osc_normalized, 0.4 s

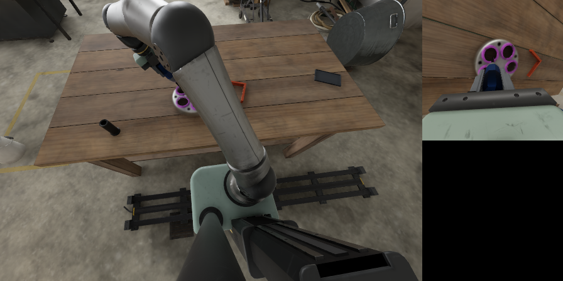R 549 272 183, 12 -36 -93, 31 -87 38, 33. Base. Camera -9 142 630, 40 -5 -91, -13 -99 0

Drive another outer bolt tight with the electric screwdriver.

[0.248, -0.082, 0.074, 0.455, 0.164, -0.003, 0.58, 0.000, 0.000, 0.000]
